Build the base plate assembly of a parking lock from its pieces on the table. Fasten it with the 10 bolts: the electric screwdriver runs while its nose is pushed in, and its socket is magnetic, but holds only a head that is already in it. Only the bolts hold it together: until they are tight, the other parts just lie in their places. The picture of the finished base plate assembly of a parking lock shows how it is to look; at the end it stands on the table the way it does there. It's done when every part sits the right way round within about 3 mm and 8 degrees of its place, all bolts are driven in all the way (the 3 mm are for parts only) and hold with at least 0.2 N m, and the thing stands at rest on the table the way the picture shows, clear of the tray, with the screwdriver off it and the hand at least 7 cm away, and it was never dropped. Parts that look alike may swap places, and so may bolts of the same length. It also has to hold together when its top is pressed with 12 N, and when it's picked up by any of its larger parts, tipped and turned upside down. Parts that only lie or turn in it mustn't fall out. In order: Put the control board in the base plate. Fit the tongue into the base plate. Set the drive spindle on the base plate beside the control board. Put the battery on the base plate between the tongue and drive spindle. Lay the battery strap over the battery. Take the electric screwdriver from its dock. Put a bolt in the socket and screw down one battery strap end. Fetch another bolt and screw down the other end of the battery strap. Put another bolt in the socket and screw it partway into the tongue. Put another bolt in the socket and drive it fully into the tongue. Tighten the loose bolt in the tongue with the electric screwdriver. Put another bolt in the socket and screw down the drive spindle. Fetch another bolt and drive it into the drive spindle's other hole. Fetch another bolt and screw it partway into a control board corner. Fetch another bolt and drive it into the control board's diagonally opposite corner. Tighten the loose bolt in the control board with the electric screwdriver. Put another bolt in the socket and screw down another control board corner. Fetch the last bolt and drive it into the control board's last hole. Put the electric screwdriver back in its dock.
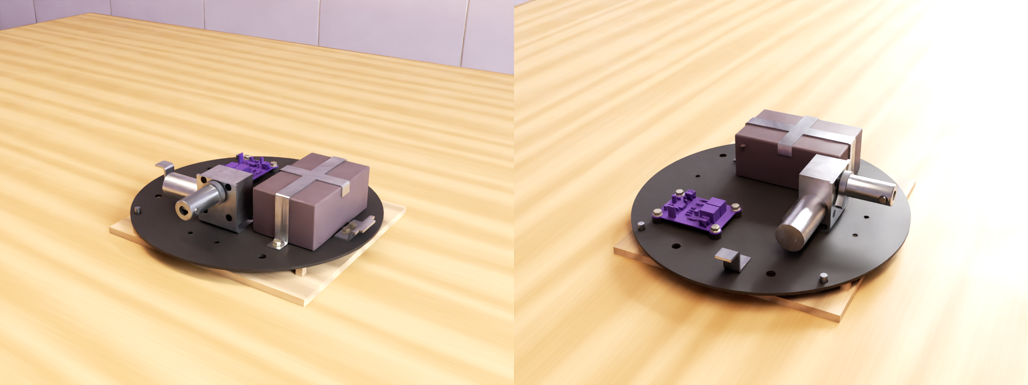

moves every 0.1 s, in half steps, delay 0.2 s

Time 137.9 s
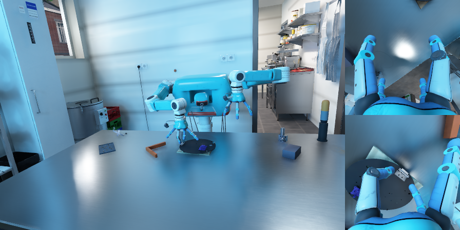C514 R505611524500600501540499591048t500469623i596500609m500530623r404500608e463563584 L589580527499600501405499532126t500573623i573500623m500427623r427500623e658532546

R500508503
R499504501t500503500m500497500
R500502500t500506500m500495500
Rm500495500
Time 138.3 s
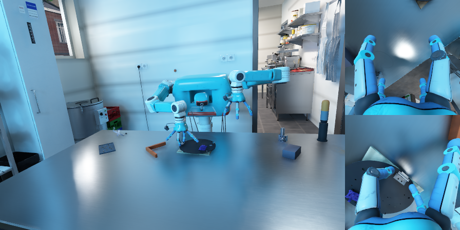C514 R505615524500600501539499592047t500470623i596500609m500530623r404500608e463564584 L589580527499600501405499532126t500573623i573500623m500427623r427500623e658532546

R501502501t500506500m500495500
Rt500506500m500495500
Rt500506500m500495500
Rt500506500m500495500
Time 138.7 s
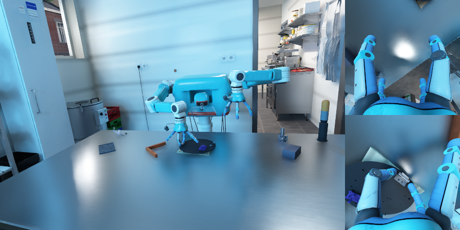C514 R505615524500600500539500592037t500475623i596500609m500525623r404500608e463564584 L589580527499600501405499532126t500573623i573500623m500427623r427500623e658532546

Rt500506500m500495500
Rt500506500m500495500
Rt500503499m500496499
Rt500506496i498500502m500490495r502500502
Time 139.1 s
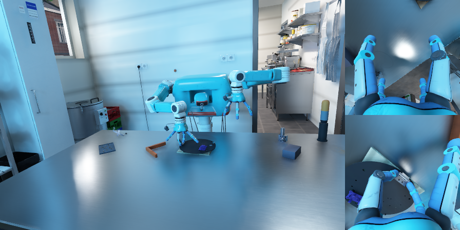C514 R505615524500600500539500592027t500481624i596500609m500521624r404500608e463564584 L589580527499600501405499532126t500573623i573500623m500427623r427500623e658532546

Ri496500503r504500503
Rt500507497i496500504m500490496r504500504
Rt500505498i496500503m500491497r504500503
Rt500506498i495500504m500490496r505500504
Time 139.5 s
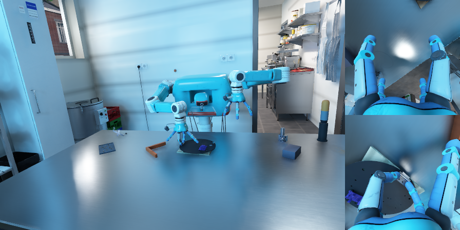C514 R505615524500600500539500592020t500484622i593500611m500518622r407500611e463564584 L589580527499600501405499532126t500573623i573500623m500427623r427500623e658532546

Rt500507497i495500504m500489495r505500504
Rt500508497i495500504m500487495r505500504
Rt500509496i495500503m500486494r505500503
Rt500510496i497500502m500485493
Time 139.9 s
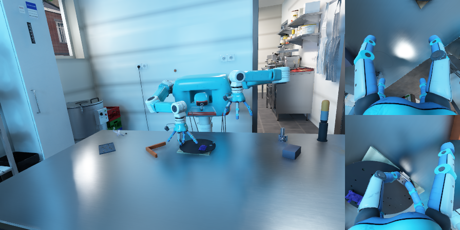C514 R505615524500600500539500592019t500485622i588500616m500518622r412500616e463564584 L589580527499600501405499532126t500573623i573500623m500427623r427500623e658532546

Rt500510495i498500501m500484492r503500502
Ri496500502r505500503
Rr506500503
Ri495500503r504500502
R499500501i495500502r503500501
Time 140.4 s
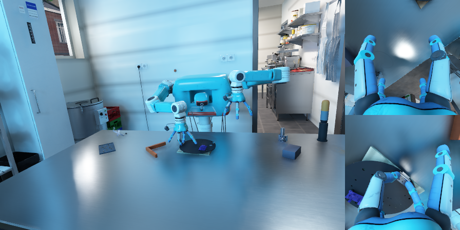C514 R505615524500600500539500592019t500485622i583500618m500517622r417500619e463564584 L589580527499600501405499532126t500573623i573500623m500427623r427500623e658532546

R499494501i496500502r503500502
R497486503r504500502
R500478503i497500501
R501474501r501500500
